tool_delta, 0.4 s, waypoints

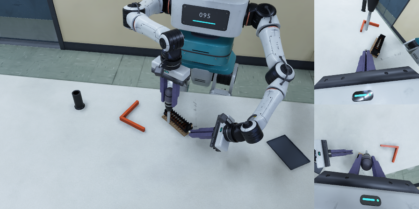R 46 744 774, 0 100 0, -80 0 60, 35. L 145 895 739, -66 59 46, 32 -33 89, 3. Base. Camera 961, 0 70 71, 100 0 0

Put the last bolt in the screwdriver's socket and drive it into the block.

R500500499500500500490 L546494551498511545498
